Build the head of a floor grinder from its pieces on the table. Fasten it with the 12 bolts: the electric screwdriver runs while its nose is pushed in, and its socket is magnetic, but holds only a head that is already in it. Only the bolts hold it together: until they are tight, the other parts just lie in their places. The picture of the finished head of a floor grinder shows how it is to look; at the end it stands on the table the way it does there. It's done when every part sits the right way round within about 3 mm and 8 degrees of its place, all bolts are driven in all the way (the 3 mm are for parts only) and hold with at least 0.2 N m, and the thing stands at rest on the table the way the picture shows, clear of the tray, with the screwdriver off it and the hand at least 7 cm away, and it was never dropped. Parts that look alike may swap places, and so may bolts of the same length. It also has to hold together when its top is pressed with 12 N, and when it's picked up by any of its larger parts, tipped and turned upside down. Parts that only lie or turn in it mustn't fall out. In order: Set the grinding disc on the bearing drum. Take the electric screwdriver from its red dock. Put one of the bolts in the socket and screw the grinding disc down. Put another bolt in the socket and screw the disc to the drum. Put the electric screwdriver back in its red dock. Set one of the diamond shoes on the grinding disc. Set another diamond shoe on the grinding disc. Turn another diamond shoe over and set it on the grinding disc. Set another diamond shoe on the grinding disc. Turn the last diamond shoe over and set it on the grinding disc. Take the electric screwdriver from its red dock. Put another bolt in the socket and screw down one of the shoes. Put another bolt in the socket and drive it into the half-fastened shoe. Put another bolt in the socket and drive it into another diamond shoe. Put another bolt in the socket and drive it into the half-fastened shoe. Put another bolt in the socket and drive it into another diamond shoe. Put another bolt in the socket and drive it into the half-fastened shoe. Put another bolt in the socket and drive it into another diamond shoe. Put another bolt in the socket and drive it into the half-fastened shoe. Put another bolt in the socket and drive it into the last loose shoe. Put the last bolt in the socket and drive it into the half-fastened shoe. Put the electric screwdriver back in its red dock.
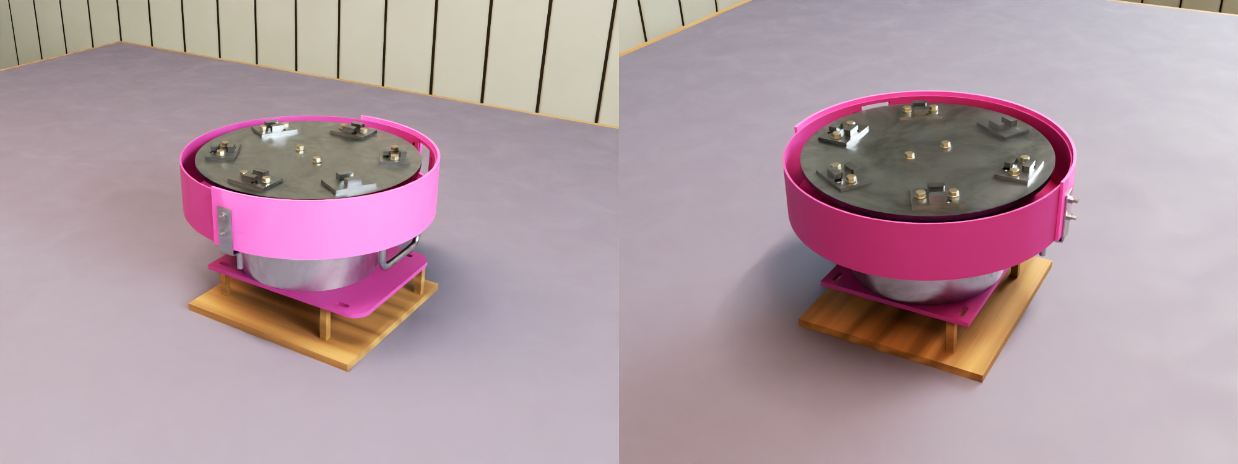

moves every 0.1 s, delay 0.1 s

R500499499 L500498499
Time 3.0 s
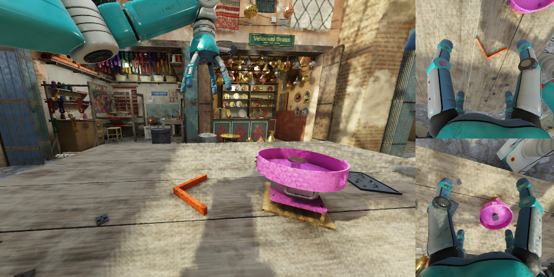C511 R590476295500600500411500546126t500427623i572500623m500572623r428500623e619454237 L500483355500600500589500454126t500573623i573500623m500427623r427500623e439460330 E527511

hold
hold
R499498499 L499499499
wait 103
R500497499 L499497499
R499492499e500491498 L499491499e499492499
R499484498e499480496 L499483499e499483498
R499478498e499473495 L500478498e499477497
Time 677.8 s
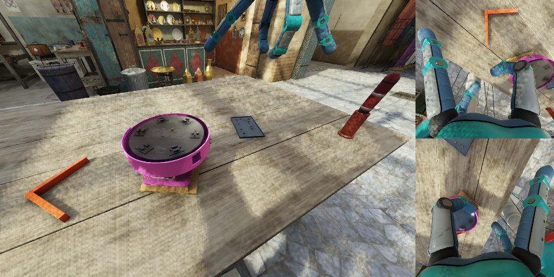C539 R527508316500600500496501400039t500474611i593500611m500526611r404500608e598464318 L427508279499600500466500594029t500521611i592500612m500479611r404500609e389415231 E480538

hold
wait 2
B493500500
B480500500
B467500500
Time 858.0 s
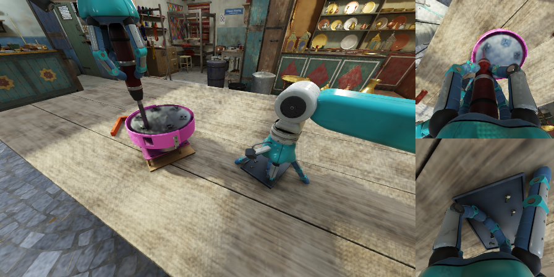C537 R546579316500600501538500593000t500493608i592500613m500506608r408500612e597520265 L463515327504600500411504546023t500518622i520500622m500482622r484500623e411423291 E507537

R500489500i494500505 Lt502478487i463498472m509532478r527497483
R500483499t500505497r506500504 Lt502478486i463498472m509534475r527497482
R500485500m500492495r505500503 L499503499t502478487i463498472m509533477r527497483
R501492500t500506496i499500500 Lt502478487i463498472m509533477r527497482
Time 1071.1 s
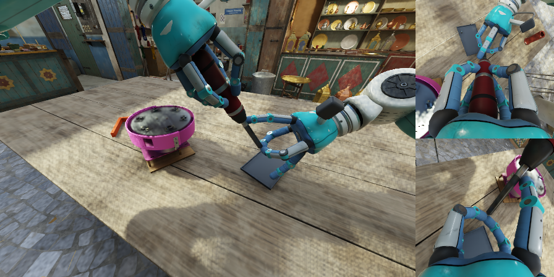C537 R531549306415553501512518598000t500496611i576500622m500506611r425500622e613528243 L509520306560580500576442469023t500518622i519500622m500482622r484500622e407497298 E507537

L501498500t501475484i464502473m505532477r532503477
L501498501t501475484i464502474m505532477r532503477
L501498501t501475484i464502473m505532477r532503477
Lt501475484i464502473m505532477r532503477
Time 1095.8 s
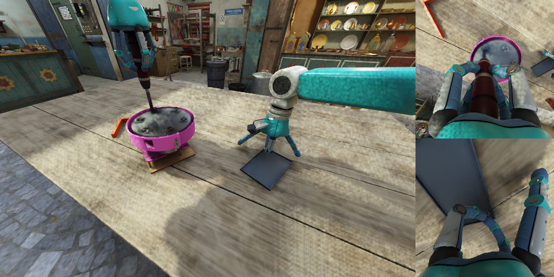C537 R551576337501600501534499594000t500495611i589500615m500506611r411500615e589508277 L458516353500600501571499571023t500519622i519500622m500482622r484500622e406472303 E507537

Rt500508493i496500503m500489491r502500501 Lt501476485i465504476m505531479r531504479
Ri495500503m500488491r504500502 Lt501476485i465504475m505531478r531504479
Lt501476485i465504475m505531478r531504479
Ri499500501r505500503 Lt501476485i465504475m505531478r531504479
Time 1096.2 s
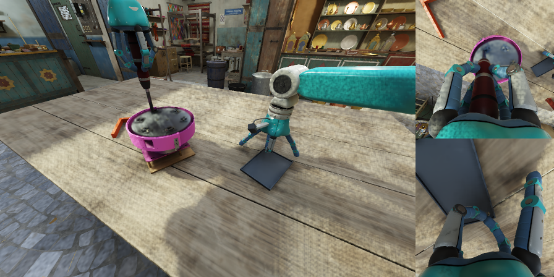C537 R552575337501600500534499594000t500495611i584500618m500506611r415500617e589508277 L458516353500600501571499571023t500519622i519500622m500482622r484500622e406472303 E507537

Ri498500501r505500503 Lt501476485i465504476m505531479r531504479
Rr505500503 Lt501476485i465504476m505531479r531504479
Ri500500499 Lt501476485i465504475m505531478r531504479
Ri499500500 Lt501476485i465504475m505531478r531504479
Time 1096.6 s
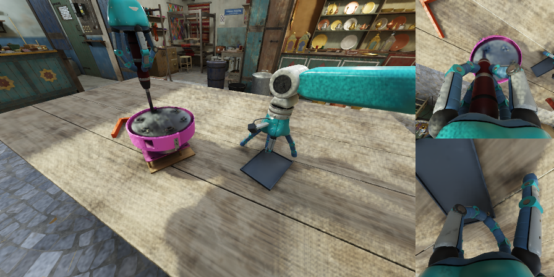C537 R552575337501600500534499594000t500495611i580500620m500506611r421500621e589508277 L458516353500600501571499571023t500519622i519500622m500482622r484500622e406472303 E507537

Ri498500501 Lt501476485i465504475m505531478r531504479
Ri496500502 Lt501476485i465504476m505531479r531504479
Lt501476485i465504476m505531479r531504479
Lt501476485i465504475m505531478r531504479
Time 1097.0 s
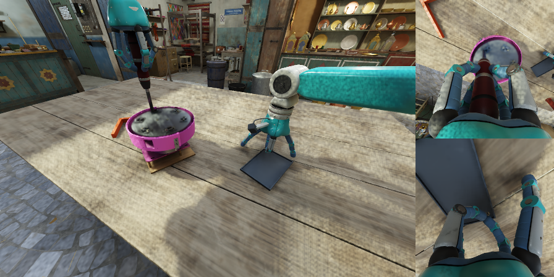C537 R552575337501600500534499594000t500495611i578500621m500506611r423500622e589508277 L458516353500600501571499571023t500519622i519500622m500482622r484500622e406472303 E507537

Ri498500501 Lt501476485i465504475m505531478r531504479
Lt501476485i465504475m505531478r531504479
Lt501476485i465504476m505531479r531504479
Lt501476485i465504476m505531479r531504479
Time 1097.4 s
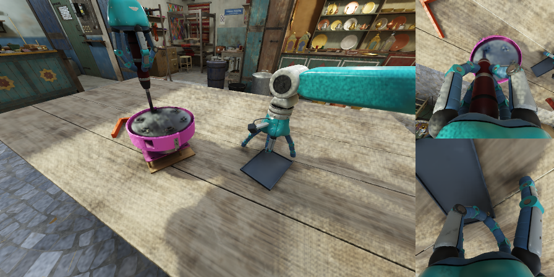C537 R552576337501600500534499594000t500495611i575500622m500506611r423500622e589508277 L458516353500600501571499571023t500519622i519500622m500482622r484500622e406472303 E507537

Lt501476485i465504475m505531478r531504479
Lt501476485i465504475m505531478r531504479
Lt501476485i465504475m505531478r531504479
Lt501476485i465504476m505531479r531504479
Lt501476485i465504476m505531479r531504479
Lt501476485i465504475m505531478r531504479
R499493499500500501500 L499502499t501476485i465504475m505531478r531504479
R499487497500500502500m500489491 L499499499t501476485i465504475m505531478r531504479
R497482494500500504500 L499494500t501476485i465504475m505531478r531504479
R495481491500499507500 L499488500t501476485i465504475m505531478r531504479
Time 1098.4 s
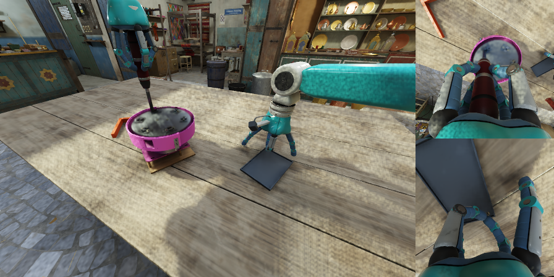C537 R551573336499600500534500594000t500495611i575500622m500506611r423500622e591508276 L458516353500600501571499571023t500519622i519500622m500482622r484500622e406472303 E507537

R492482487500499512500 L500477498500501500500t501475484i465504475m505531478r531504478
R490484482500498515500 L501466495501502499500t501475485i465504475m505531479r531504479
R490487480501498516500 L506468487501507496500t501475485i465504475m505531478r531504478
R489489481501498517500 L512473479501513492500t501476485i465504475m505531478r531504478
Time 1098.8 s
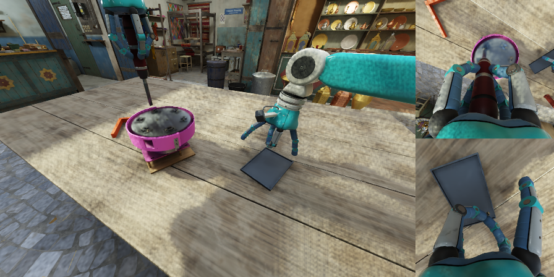C537 R548566331483599500532505595000t500495611i575500622m500506611r423500622e599509272 L458507352501600501572499570023t500519622i519500622m500482622r484500622e406468303 E507537

R489489482500498518500 L520483469501520488500t501474484i465504475m505531479r531504479
R490488482501497517500 L528492460503525485500t501474483i465504474m505531478r531504478
R490488481501497517500 L529495456505528484500t501474483i465504474m505531478r531504478
R489489481501498518500 L528496456507528483500t501475484i465504475m505531478r531504478
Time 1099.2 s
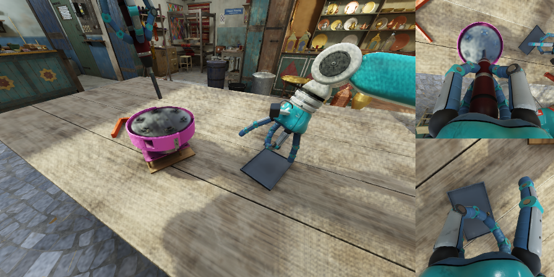C537 R542560322455589501525512596000t500495611i575500622m500506611r423500622e608516261 L469500337521598501589481542023t500519622i519500622m500482622r484500622e398470300 E507537

R489489481501498518500 L528497457509528482500t501475484i465504475m505531478r531504478
R489489481501498517500e509512479 L528499457510528482500t501475484i465504475m505531478r531504478
R489490481502499517500 L526500459512526482500t501474484i465504475m505531479r531504479
R489490481502499517500 L524502462512522484500t501474483i465504474m505531478r531504478
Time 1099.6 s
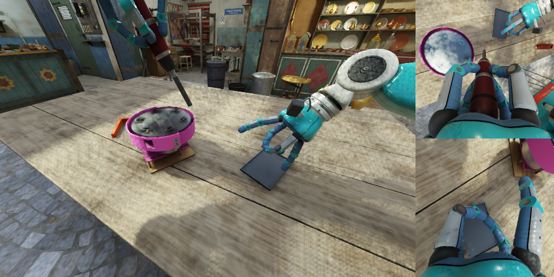C537 R537557315436577500520516597000t500495611i575500622m500506611r423500622e611521254 L480500321543590500590457503023t500519622i519500622m500482622r484500622e394477297 E507537

R490490482502498516500 L521513468510517487500t501475483i465504474m505531478r531504478
R491490485501498514500 L518524478508512491500t501475484i465504474m505531478r531504478
R493493489501499511500 L517534487505507495500t501475484i465504474m505531478r531504478
R495495494501500507500 L519536492t501475484i465504474m505531478r531504478
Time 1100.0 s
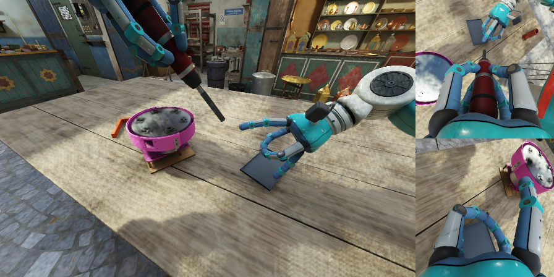C537 R532553308420559501514517598000t500495611i575500622m500506611r423500622e612527245 L490506308559580500577443472023t500518622i519500622m500482622r484500622e392488294 E507537

R498497496500500503500 L522528495t501475484i465504474m505531478r531504478
L524518497t501475484i465504474m505531478r531504478
Rm500489492 L523508499t501475484i465504474m505531478r531504478
L520501501t501475484i465504474m505531478r531504478
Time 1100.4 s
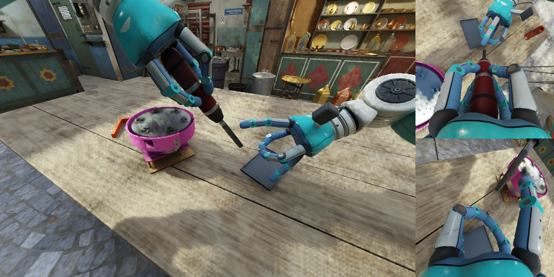C537 R531551306416554501512518598000t500495611i575500622m500506611r423500622e611529243 L499520305561579500576442470023t500518622i519500622m500482622r484500622e398497294 E507537

L515497501t501475484i465504474m505531478r531504478
L509496500t501475484i465504474m505531478r531504478
L504496499t501475484i465504474m505531478r531504478
Lt501475484i465504474m505531478r531504478
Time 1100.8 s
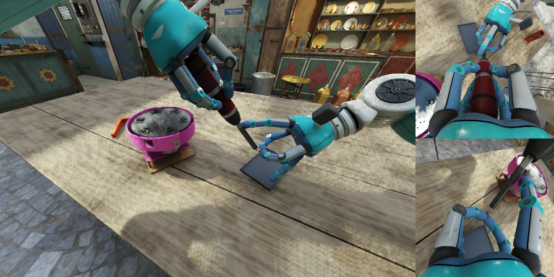C537 R531552306416554501512518598000t500495611i575500622m500506611r423500622e611529243 L506520306561579500576442470023t500518622i519500622m500482622r484500622e405498297 E507537

Lt501475484i465504474m505531478r531504478
Lt501475484i465504474m505531478r531504478
Lt501475484i465504474m505531478r531504478
Rt500509493 Lt501475484i465504474m505531478r531504478
Lt501475484i465504474m505531478r531504478
Lt501475484i465504474m505531478r531504478
Lt501475484i465504474m505531478r531504478
Rm500489491 Lt501475484i465504474m505531478r531504478
Lt501475484i465504474m505531478r531504478
Lt501475484i465504474m505531478r531504478
Lt501475484i465504474m505531478r531504478
L501499499t501475484i465504474m505531478r531504478
L504501498t501475484i465504474m505531478r531504478
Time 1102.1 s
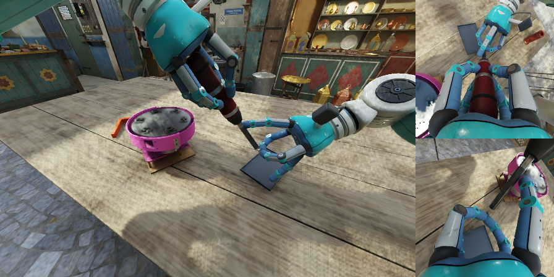C537 R531552306416554501512518598000t500495612i575500622m500506611r423500622e611529243 L507520306561579500576442470023t500518622i519500622m500482622r484500622e405498297 E507537

Rt500508492 L505502498t501475484i465504474m505531478r531504478
L503501499t501475484i465504474m505531478r531504478
L501500499t501475484i465504474m505531478r531504478
L501499499t501475484i465504474m505531478r531504478
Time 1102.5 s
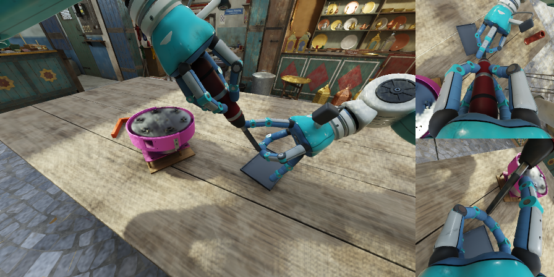C537 R531552306416554501512518598000t500495612i575500622m500506611r423500622e611529243 L508522306561579500576442470023t500518622i519500622m500482622r484500622e407499297 E507537

Lt501475484i465504474m505531478r531504478
L501497500t501475484i465504475m505531478r531504479
Lt501475484i465504475m505531478r531504479
L500497500t501475484i465504474m505531478r531504478
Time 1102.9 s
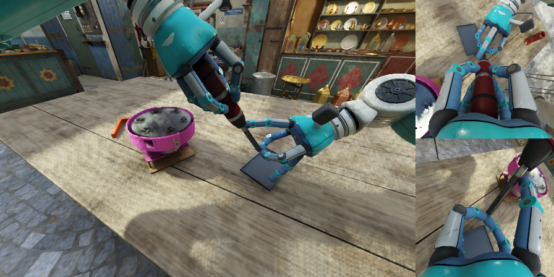C537 R531552306416554501512518598000t500495611i575500622m500506611r423500622e611529243 L509522306561579500576442470023t500518622i519500622m500482622r484500622e407499297 E507537

Lt501475484i465504474m505531478r531504478
Lt501475484i465504474m505531478r531504478
Lt501475484i465504474m505531478r531504478
Lt501475484i465504474m505531478r531504478
Lt501475484i465504474m505531478r531504478
Lt501475484i465504474m505531478r531504478
Lt501475484i465504474m505531478r531504478
Lt501475484i465504474m505531478r531504478
Lt501475484i465504474m505531478r531504478
Lt501475484i465504474m505531478r531504478
Lt501475484i465504474m505531478r531504478
Lt501475484i465504474m505531478r531504478
L500497498t501475484i465504474m505531478r531504478
Lt501475484i465504474m505531478r531504478
L500498498t501475484i465504475m505531478r531504479
Lt501475484i465504475m505531478r531504479
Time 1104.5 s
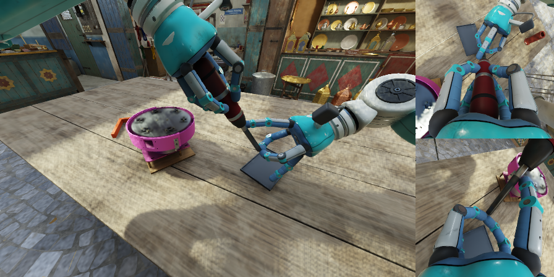C537 R531552306416554501512518598000t500495611i575500622m500506611r423500622e611529243 L509522306561579500576442470023t500518622i519500622m500482622r484500622e407499298 E507537

L501498500t501475484i465504474m505531478r531504478
Lt501475484i465504474m505531478r531504478
L501498500t501475484i465504474m505531478r531504478
Lt501475484i465504474m505531478r531504478
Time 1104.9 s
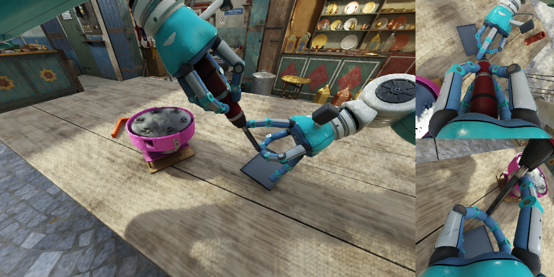C537 R531552306416554501512518598000t500495611i575500622m500506611r423500622e611529243 L509522306561579500576442470023t500518622i519500622m500482622r484500622e408499298 E507537

Lt501475484i465504474m505531478r531504478
Lt501475484i465504474m505531478r531504478
Lt501475484i465504474m505531478r531504478
Lt501475484i465504474m505531478r531504478
Lt501475484i465504474m505531478r531504478
Lt501475484i465504474m505531478r531504478
Lt501475484i465504474m505531478r531504478
Lt501475484i465504474m505531478r531504478
L500498499497497499500t501475484i465504475m505531478r531504479
L500498499494492499500t501475484i465504475m505531478r531504479
L500498500488485500500t501475484i465504474m505531478r531504478
